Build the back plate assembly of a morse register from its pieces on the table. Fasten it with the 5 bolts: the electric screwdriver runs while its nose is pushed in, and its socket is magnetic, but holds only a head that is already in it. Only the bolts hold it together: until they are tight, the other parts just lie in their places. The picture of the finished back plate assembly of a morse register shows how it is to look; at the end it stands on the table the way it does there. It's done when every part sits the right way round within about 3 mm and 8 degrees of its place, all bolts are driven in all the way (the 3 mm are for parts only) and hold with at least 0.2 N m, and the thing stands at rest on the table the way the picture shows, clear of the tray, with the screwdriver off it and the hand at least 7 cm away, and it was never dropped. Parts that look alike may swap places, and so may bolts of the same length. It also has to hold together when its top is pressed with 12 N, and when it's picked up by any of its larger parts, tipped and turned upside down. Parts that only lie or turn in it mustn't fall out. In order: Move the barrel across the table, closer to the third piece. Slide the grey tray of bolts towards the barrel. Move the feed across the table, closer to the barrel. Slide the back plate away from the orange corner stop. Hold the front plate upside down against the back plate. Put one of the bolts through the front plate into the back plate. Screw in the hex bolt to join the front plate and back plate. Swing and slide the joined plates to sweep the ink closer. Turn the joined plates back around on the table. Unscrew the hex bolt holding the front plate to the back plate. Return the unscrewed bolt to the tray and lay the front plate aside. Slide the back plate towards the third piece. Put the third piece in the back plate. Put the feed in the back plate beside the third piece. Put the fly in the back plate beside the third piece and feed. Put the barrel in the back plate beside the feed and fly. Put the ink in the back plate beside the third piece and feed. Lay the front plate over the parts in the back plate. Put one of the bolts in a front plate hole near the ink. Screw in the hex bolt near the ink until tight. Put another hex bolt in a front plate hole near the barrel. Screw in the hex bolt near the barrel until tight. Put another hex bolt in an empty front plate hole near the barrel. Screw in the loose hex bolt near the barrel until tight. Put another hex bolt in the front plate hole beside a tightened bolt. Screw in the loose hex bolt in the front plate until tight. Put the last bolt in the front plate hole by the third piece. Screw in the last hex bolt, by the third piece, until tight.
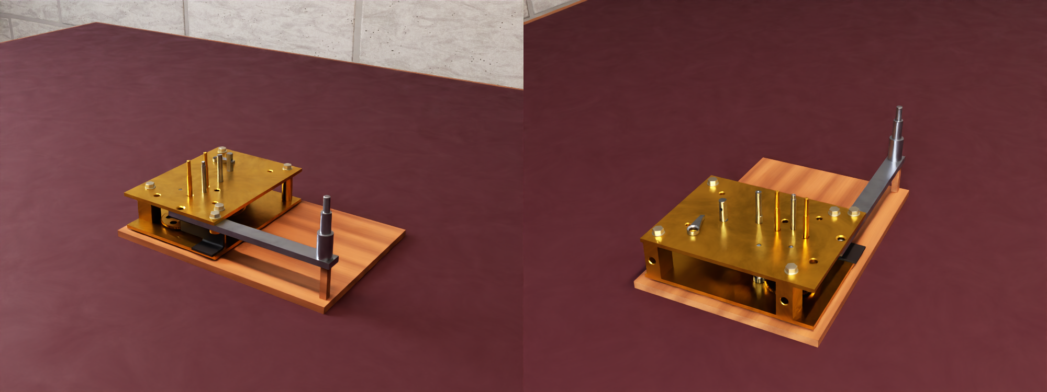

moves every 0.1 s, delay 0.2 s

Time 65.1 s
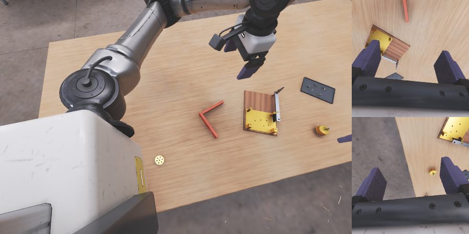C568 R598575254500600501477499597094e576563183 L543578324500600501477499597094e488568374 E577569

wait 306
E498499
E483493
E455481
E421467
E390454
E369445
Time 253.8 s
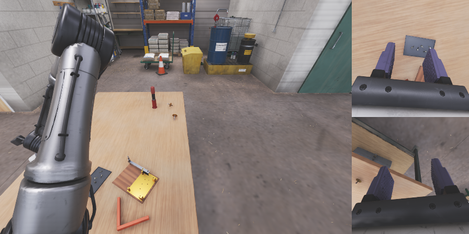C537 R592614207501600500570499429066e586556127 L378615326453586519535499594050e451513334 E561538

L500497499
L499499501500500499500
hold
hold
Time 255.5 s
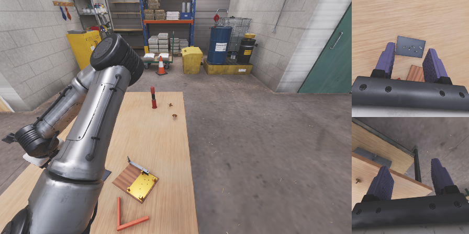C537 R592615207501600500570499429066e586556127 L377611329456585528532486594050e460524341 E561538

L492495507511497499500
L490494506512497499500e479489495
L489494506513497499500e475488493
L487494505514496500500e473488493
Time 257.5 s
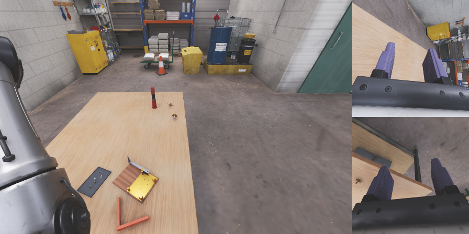C537 R592614207501600500570499429066e586556127 L344606321419525553514421559050e398516322 E561538

L510503508505492509500e470513481
L511503505503490508500e471515481
L512503502501489507500e471517482
L514504500499487506500e472521483
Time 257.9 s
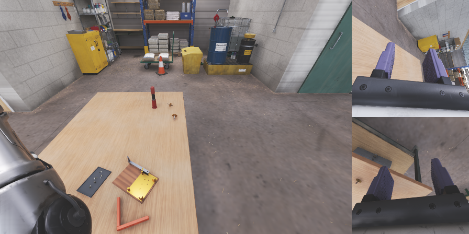C537 R592615207501600500570499429066e586556127 L348608325411510545518418554050e385521314 E561538

L519507504496487504500e474526487
L533513520494490499500e481532499
L551519542493497492500
L565521555494505487500
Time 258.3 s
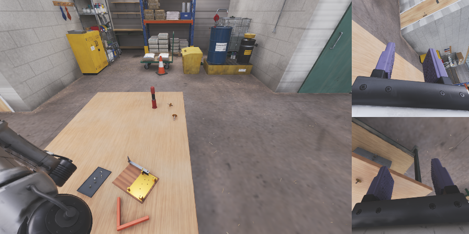C537 R592615207501600500570499429066e586556127 L355611326404505527513421560050e373530307 E561538

L571519556495510485500
L575516551495511484500
L580513545493512483500
L589510539490515482500
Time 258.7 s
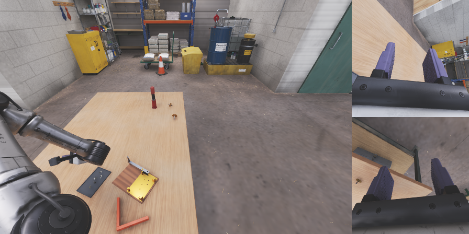C537 R592614207501600500570499429066e586556127 L383619348409525532503426567050e373543318 E561538

L587507527487519485500e519534529
L571504514487521491500e514534521
L555503505489521494500e511530515
L556504500492518491500e515527517
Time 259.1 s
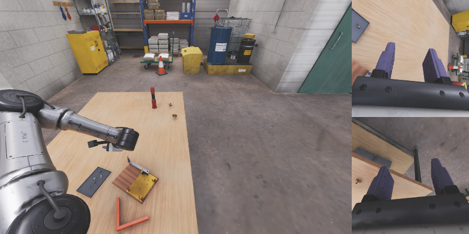C537 R592614208501600500570499429066e586556127 L418621362426551545504437578050e381556331 E561538

L571505495495512481500
L584504486497504471500
L586501478497497466500
L582496471495493466500
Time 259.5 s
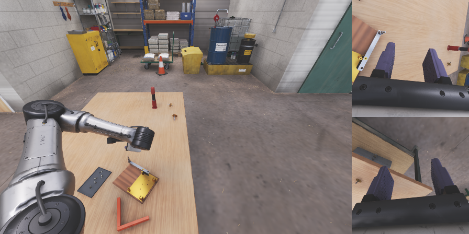C537 R592615207501600500570499429066e586556127 L446624362449568552509444582050e389569340 E561538

L575491467492491469500
L569486463490490472500
L563482460489490475500
L556479457488491478500e541500512
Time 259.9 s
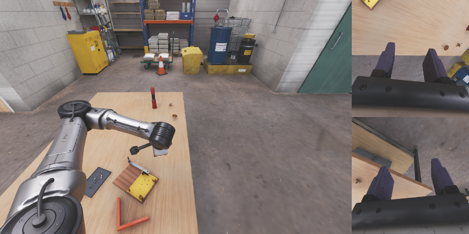C537 R592615207501600500570499429066e586556127 L480621349482589542476454586050e407575350 E561538

Re500501500 L550477455487491480500
L543476455486491483500e538493508
L537476455486492487500
L532474457486493489500e536488504
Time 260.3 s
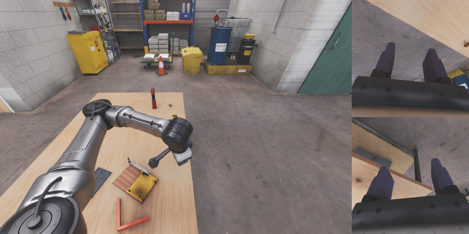C537 R592615207501600500570499429066e586556127 L504612331507596525454480587050e425577355 E561538

L528479461486494493500
L525483468488496497500e532490500
Re499503500 L523490478491498501500
L522497491494500504500e526493498
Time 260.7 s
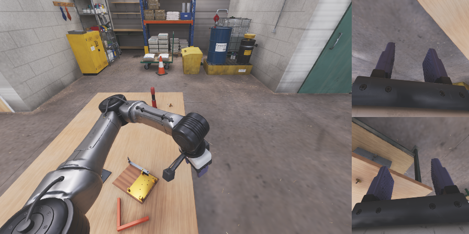C537 R592616207501600500570499429066e586557127 L517602313518598508445503583050e441574357 E561538

L518504501497502506500
L515505507499503506500e514493498
L511509509500504507500
L509508509500504506500
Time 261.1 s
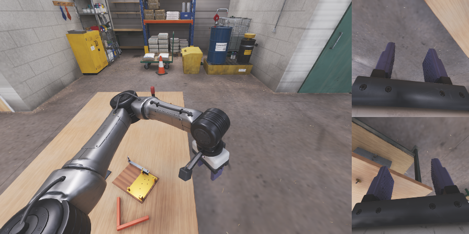C537 R592614207501600500570499429066e586556127 L526600310512599501446506584050e453569357 E561538

L508507508500503505500e508498499
L507507508500502504500
L505505507500502503500
L503505505500501503500
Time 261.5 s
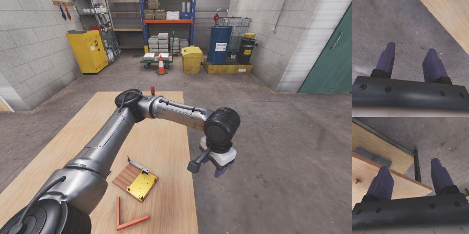C537 R592613207501600500570499428066e586556127 L530602314503600500450502586050e458568356 E561538

L502503503501501502500
hold
hold
L500500500
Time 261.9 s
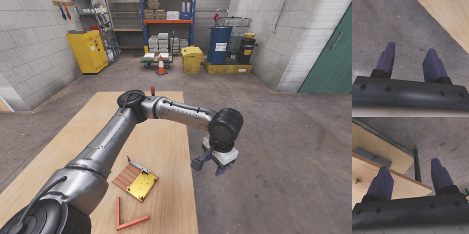C537 R592613207501600500570499429066e586556127 L531604316499600500451499587050e460568356 E561538

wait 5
R500497500
R500492500
R500489500
R500490500
R500493500
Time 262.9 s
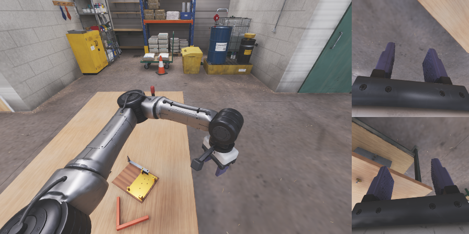C537 R592612207501600500570499429066e586555127 L531604316500600501451499587050e460568355 E561538

hold
hold
hold
hold
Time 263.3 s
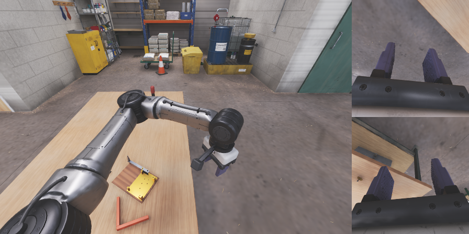C537 R592609207501600500570499429066e586554126 L531604316500600501451499587050e460568355 E561538

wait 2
B505497500
B517491500
B531483500
B542477500
B549474501
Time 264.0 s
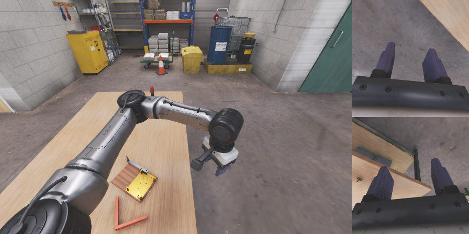C537 R592609207500600500570500428066e584554126 L530604316499600501451499587050e459568356 E561538

B550473501
B546475500
B539479500
B527485500
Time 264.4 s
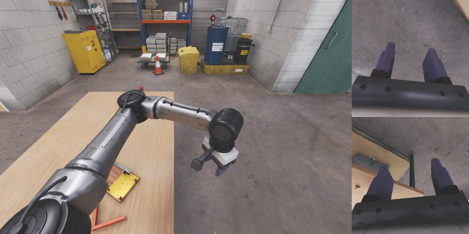C537 R592609207501600500570499429066e583554126 L531604316500600501451499587050e457568355 E561538

B514493500
B503499502
B498501506
B498501510
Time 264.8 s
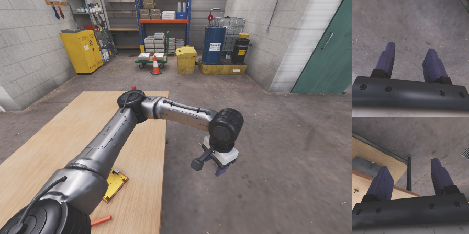C537 R593608207501600500570499429066e585554126 L531604316500600501451499587050e459568355 E561538

B500500515
B501499520
B501499525
B500500530
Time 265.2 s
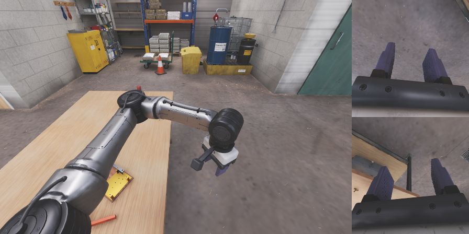C537 R592609207501600500570499429066e585554125 L531604316500600501451499587050e461568356 E561538

B500500535
B500500539
B500500543
B500500547
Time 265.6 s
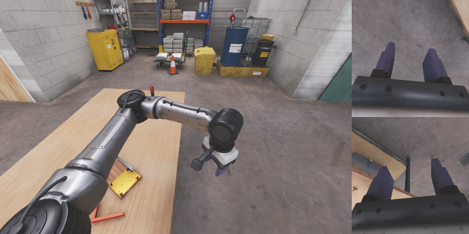C537 R592609207501600500570499429066e584554125 L531604316500600501451499587050e462568355 E561538

B500500552
B500500556
B500500560
B500500563
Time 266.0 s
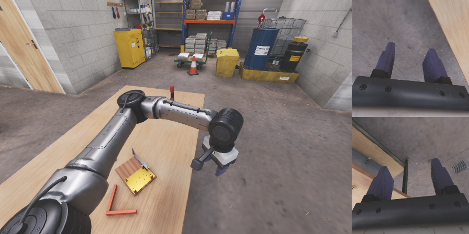C537 R592609207501600500570499429066e584554124 L531604316500600501451499587050e463568356 E561538

B500500566
B500500570
B500500573
B500500575
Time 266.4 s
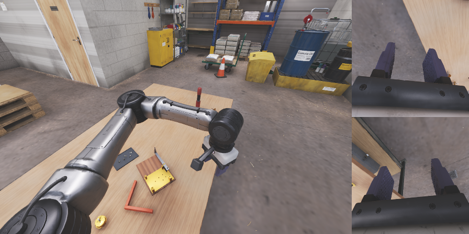C537 R592609207501600500570499429066e583554123 L531604316500600501451499587050e464568356 E561538

B500500578
B500500580
B500500582
B500500583
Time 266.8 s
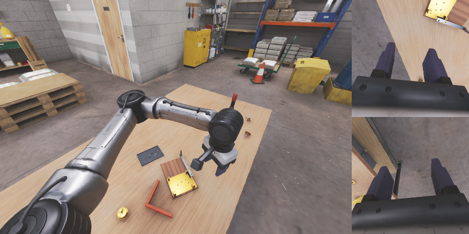C537 R592609207501600500570499429066e583554123 L531604316500600501451499587050e464568356 E561538

B500500585
B500500587
B500500587
B500500588
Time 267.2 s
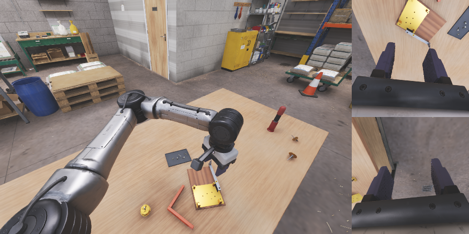C537 R592609207501600500570499429066e583554123 L531604316500600501451499587050e464568356 E561538

B500500588
B500500588
B500500588
B500500588
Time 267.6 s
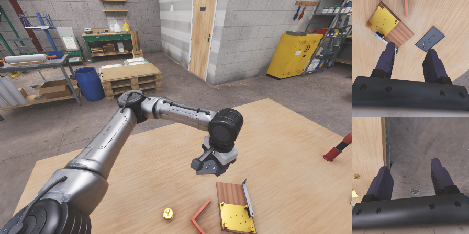C537 R592609207501600500570499429066e583554122 L531604316500600501451499587050e464568356 E561538

B500500587
B500500585
B500500584
B500500582
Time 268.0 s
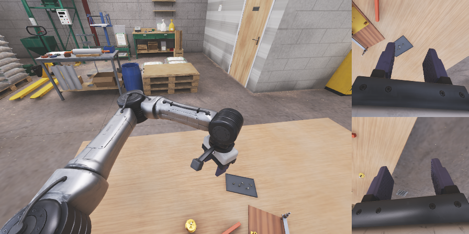C537 R592609207501600500570499429066e583554123 L531604316500600501451499587050e464568355 E561538

B500500581
B500500578
B500500576
B500500573
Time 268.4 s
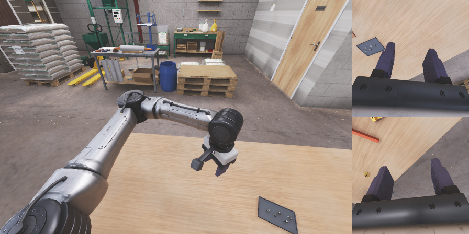C537 R592609207501600500570499429066e583554123 L531604316500600501451499587050e464568355 E561538

B500500571
B500500568
B500500564
B500500560
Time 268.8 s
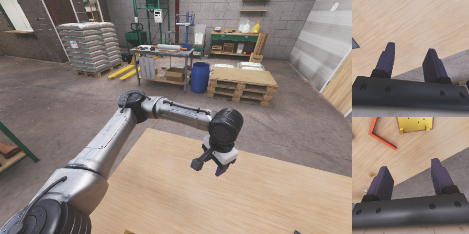C537 R592609207501600500570499429066e583554123 L531604316500600501451499587050e464568355 E561538

B500500557
B500500553
B500500549
B500500544
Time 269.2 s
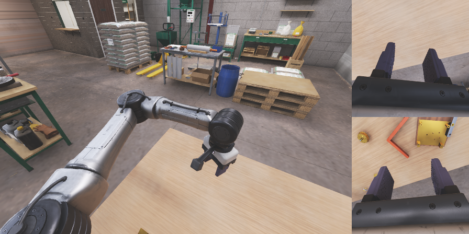C537 R592609207501600500570499429066e584554124 L531604316500600501451499587050e463568356 E561538

B500500540
B500500535
B500500531
B500500526
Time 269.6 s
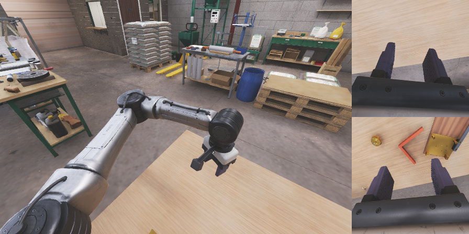C537 R592609207501600500570499429066e585554125 L531604316500600501451499587050e462568355 E561538

B500500522
B500500517
B500500512
B500500506
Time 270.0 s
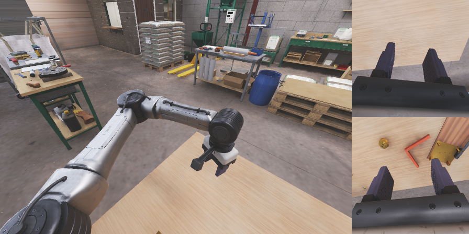C537 R592609207501600500570499429066e585554126 L531604316500600501451499587050e461568355 E561538

hold
hold
hold
hold
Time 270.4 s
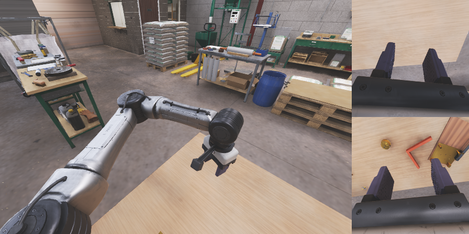C537 R592609207501600500570499429066e586554126 L531604316500600501451499587050e460568355 E561538

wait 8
R500501500 L500501500
R500504500 L500504500
R500509500e500509500 L500509500e500509500
R500514500e500516500 L500514500e500516500
R500519500e500521500 L499519500e500521500
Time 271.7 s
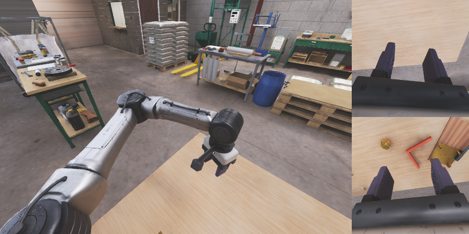C537 R592609207501600500570499429066e586554126 L531604316500600501451499587050e460568355 E561538

R500523500e500524500 L500523500e500524500
R500528500e500528500 L500528500e500528500
R500531500e499532500 L500531500e500532500
R499534500e499534500 L500534500e500534500
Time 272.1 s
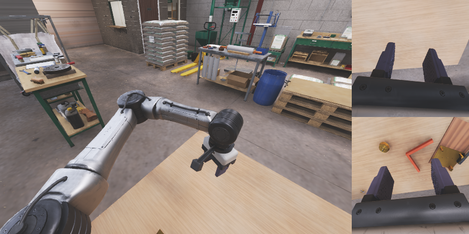C537 R592610207501600500570499429066e586555126 L531604316500600501451499587050e460569356 E561538

R500536500e498536500 L500536500e500536500
R500537500e497538500 L500537500e500537499
R500537500e496538500 L500536500e500537499
R500535500e495536500 L500535500e500536499
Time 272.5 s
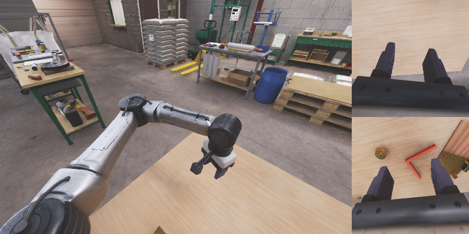C537 R592614208501600500570499429066e587559126 L531609316500600501451499587050e460573356 E561538

R500533500e494534500 L500533500e500533499
R500530500e494531500 L500531500e500530500
R500527500e493527501 L500527500e500527500
R500523500e493523501 L500523500e500523500
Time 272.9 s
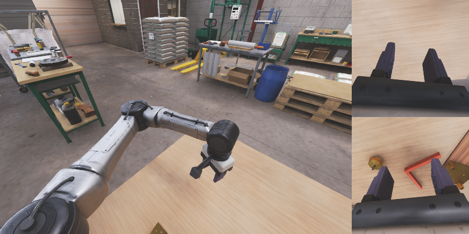C537 R592619207501600500570499429066e587564126 L531614316499600501451499587050e460578356 E561538

R500518500e493519501 L500518500
R500512500e493513501 L500512500
R500506500e493507501 L500506500e500505500
Re494502501
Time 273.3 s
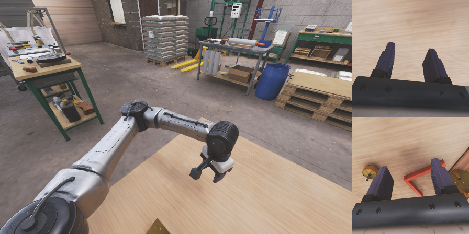C537 R592619207501600500570499428066e587564126 L531614316500600501451499587050e460579356 E561538

Le499498499
Re497500501
hold
hold
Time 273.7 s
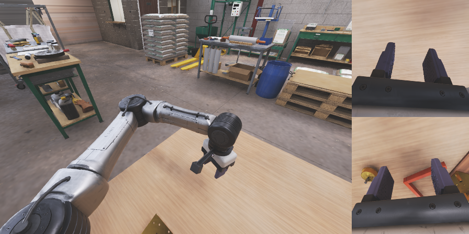C537 R592611207501600500570499428066e586557126 L531606316500600501451499587050e460571356 E561538

hold
hold
hold
hold
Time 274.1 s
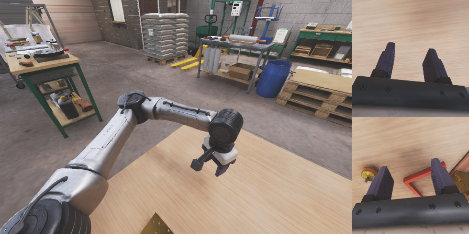C537 R592609207501600500570499428066e586555126 L531604316500600501451499587050e460569356 E561538

hold
E497500
E485500
E464499
E438499
E411498
E385498
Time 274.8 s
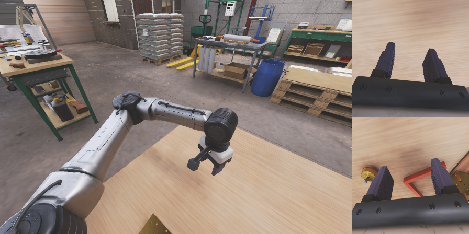C537 R593609212501600500574499432066e591555131 L526604318500600501447499585050e453569353 E558538

E363497
E346497
E333496
E326496
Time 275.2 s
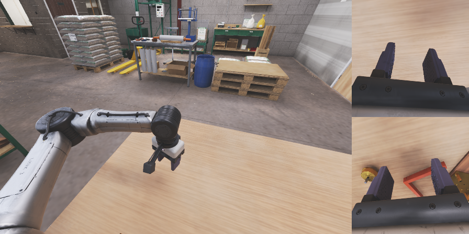C537 R590609254501600500596499470066e623555180 L484604321499600500416499554050e403569322 E533537

E324496
E328497
E337497
E352497
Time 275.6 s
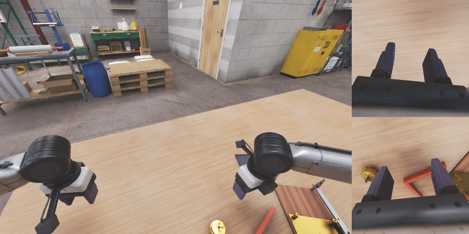C536 R548610308500600501591499542066e622555275 L425605287499600500401499484050e364570234 E491536

E372497
E395498
E422498
E451499
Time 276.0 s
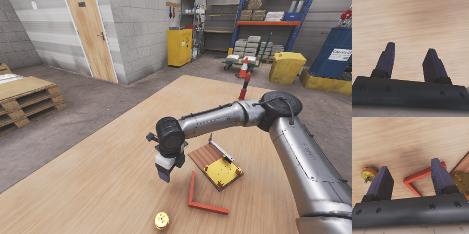C535 R487610322500600501546499589066e566555341 L403605229500600499432499426050e388570149 E453535

hold
hold
hold
hold
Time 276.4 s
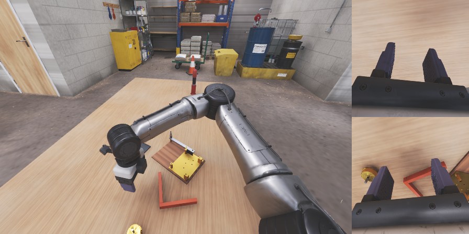C535 R462610315500600501520499598066e533556355 L406605204500600499455499411050e412570122 E437535

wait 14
R500498501
R501490503500503502500
R503482508501505503493
R509477516502508505500
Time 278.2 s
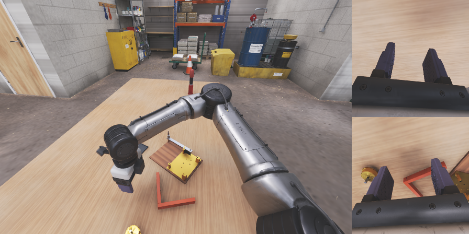C535 R461610315500600501519499598066e531556355 L406605202500600499456499410050e414570122 E436535

R515479524503511506500
R522487533503512507500
R527496539504513507493
R530501542505514507500
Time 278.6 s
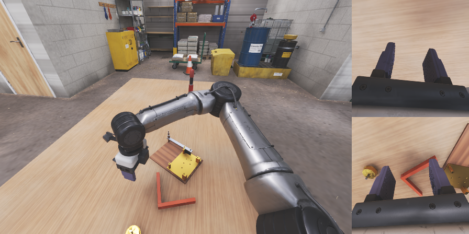C535 R464602321493600504531499595059e541555356 L406605202500600499456499410050e414570122 E436535

R530501543505514507493
R530500544504513507500 L500500500
R529499545505513507495
R528499545505513507500
